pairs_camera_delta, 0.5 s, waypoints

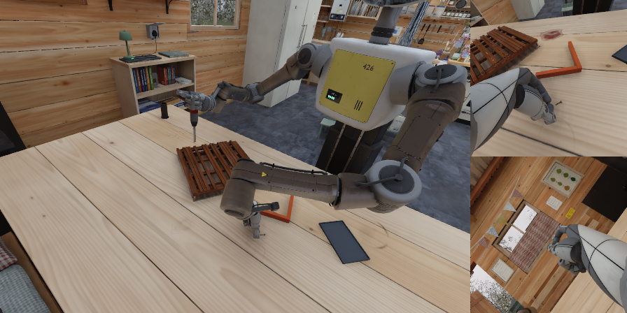R -133 -195 761, 26 39 -88, -93 -14 -34, 0, tips 25 84 119, 26 83 97, 6 36 62, -12 32 59. L 71 244 693, 23 90 37, -3 38 -92, 0, tips 18 -41 122, 19 -61 124, 7 -47 80, -11 -43 71. Base. Camera 605, 9 -82 -57

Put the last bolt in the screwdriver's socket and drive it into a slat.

R: position x=+0 y=+0 z=+0 rotation rx=+0.2 ry=-0.1 rz=+0.0 grip=+1 thumb thumb_x=+3 thumb_y=+12 thumb_z=-10 index index_x=+0 index_y=-6 index_z=-1 middle middle_x=+0 middle_y=+3 middle_z=-2 ring ring_x=+0 ring_y=+3 ring_z=-3 | L: position x=+4 y=+2 z=+1 rotation rx=+0.0 ry=-0.3 rz=-0.2 grip=+1 thumb thumb_x=+0 thumb_y=+0 thumb_z=+0 index index_x=+0 index_y=+0 index_z=+0 middle middle_x=+0 middle_y=+0 middle_z=+0 ring ring_x=+0 ring_y=+0 ring_z=+0 | base forward=+0 left=+0 turn_left=+0.0
